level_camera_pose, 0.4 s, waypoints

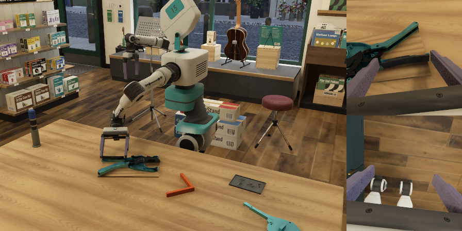R -287 625 2302, 0 100 0, 45 0 89, 128. L -297 835 1518, 3 47 -88, -100 3 -2, 113. Base. Camera 868, 0 37 93, 100 -1 0
R428656825500600500545500589128 L426709629503547412400503498113 B500500500

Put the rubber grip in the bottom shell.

R428656825500600500547500589128 L427709629502548412400502499112
